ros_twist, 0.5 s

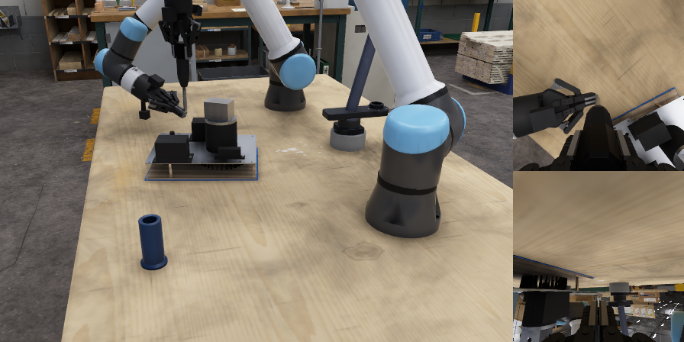R 459 -207 75, -72 53 -46, -59 -80 1, 2. L 439 -192 257, -1 0 -100, -73 68 0, 34. Camera 562 1199 510, -22 -88 -41, -97 24 0

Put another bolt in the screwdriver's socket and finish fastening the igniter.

right_twist: {linear: {x: 0.000, y: 0.000, z: 0.000}, angular: {x: 0.00, y: 0.00, z: 0.00}}
right_gripper: {position: 0.000}
left_twist: {linear: {x: 0.001, y: 0.002, z: 0.000}, angular: {x: -0.01, y: 0.02, z: 0.65}}
left_gripper: {position: 0.024}
